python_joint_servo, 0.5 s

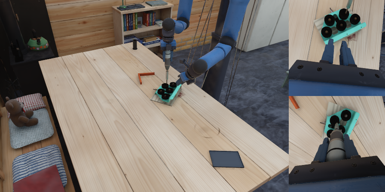R joints -36 4 108 3 -110 -26, 374 15 248, -1 6 -100, -89 45 4, 36. L joints 21 -2 94 37 -104 75, 401 199 181, 1 -62 -79, -100 0 -1, 20. Torso joints 843. Base. Camera 1121 1054 891, -39 -70 -60, -88 48 1
right.servo_j([-0.632, 0.062, 1.890, 0.057, -1.928, -0.455])
right.gripper.move(0.036)
left.servo_j([0.360, -0.038, 1.644, 0.640, -1.816, 1.301])
left.gripper.move(0.020)
torso.move(0.843)
base.move(0.000, 0.000, 0.000)

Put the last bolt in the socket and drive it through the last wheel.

right.servo_j([-0.670, 0.074, 1.859, 0.004, -1.937, -0.466])
right.gripper.move(0.000)
left.servo_j([0.361, -0.039, 1.645, 0.640, -1.816, 1.301])
